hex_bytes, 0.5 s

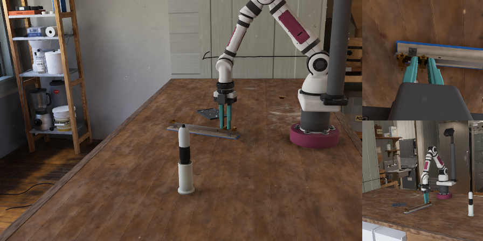R 155 475 1374, 0 100 -1, -88 0 47, 17. Camera 516, -1 31 95, 100 4 0

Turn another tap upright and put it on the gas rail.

80C80179A800800800B38
